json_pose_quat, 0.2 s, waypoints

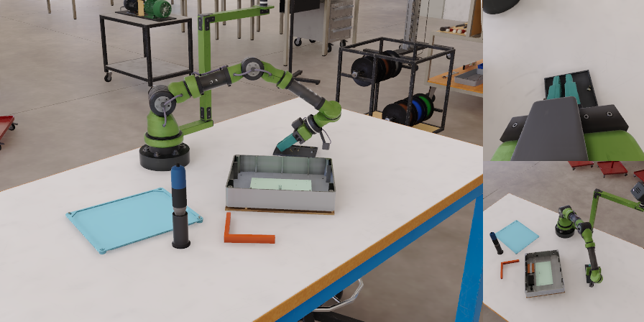R 219 352 22, -65 -40 -64, -52 85 0, 11. Camera 1523 -1155 803, -65 65 -39, 71 71 0
{"arm": {"position": [0.219, 0.352, 0.022], "rotation": [0.406, 0.244, -0.873, 0.115], "gripper": 0.011}}

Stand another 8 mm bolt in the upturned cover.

{"arm": {"gripper": 0.010}}
